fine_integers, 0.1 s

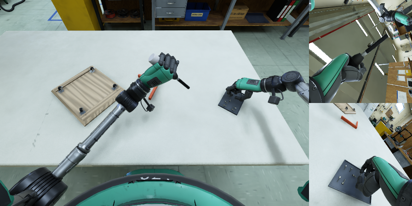R 495 -392 25, 5 6 -100, 64 77 8, 2, tips 18 34 107, 18 59 108, 6 43 74, -10 41 66, -21 40 59. L 497 -59 267, 91 -36 22, 42 74 -53, 0, tips 35 -64 102, 20 -37 68, 5 -36 68, -9 -32 64, -22 -31 61. Base. Head 0 52. Camera 112 0 562, 54 0 -84, 0 -100 0
49487,-39208,2535,10601,29248,1095,195,1758,3445,10663,1843,5947,10780,619,4333,7394,-960,4055,6579,-2090,3957,5925,49719,-5929,26744,-1364,13858,-7981,0,3471,-6369,10247,1971,-3742,6788,519,-3588,6796,-908,-3236,6371,-2155,-3096,6115,0,0,0,12,9076

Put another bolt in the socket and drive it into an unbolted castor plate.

49297,-39047,1906,10266,29381,1102,186,1762,3501,10573,1837,5924,10769,613,4352,7366,-965,4055,6593,-2073,3952,5920,49711,-5930,26786,-1370,13905,-7974,0,3452,-6557,10226,2004,-4546,5592,470,-4483,5994,-1017,-4215,5544,-2182,-3881,4808,3,-20,-1,27,9076
